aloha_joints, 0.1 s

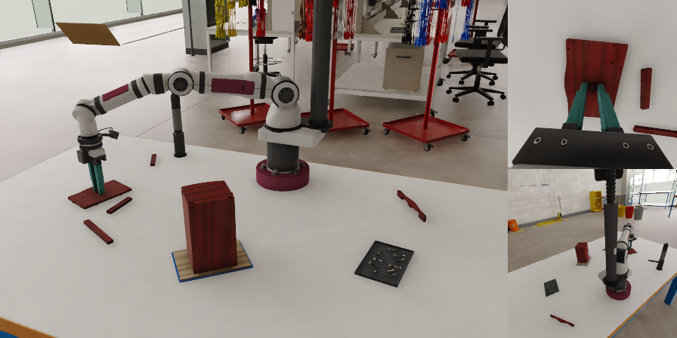R joints 58 75 36 -23 82 -62, 302 -484 22, 0 0 -100, 33 94 0, 20. Camera 1274 463 649, -83 -37 -41, -40 92 -2
[1.013, 1.316, 0.620, -0.408, 1.428, -1.086, 0.24]

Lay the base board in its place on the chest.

[1.013, 1.313, 0.627, -0.405, 1.421, -1.084, 0.24]
